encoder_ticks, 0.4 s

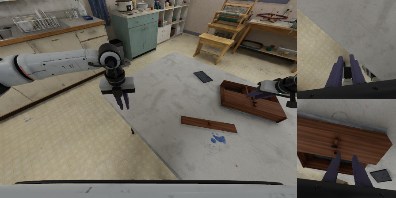R joints 85 78 -98 76 -101 50 -154, 541 -621 114, 45 -20 -87, 37 93 -2, 32. L joints 90 33 -91 104 -91 89 -105, 440 121 148, 0 1 -100, 9 -100 -1, 19. Torso joints 350. Base. Head 0 50. Camera 147 0 555, 64 0 -77, 0 -100 0
3015,2939,931,2918,893,2615,290,32,3071,2426,1008,3226,1017,3061,855,19,350,0,0,2048,2049,2616

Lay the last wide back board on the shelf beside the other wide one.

3031,2951,950,3086,874,2777,380,32,3071,2425,1008,3226,1017,3061,856,19,350,0,0,2048,2049,2616
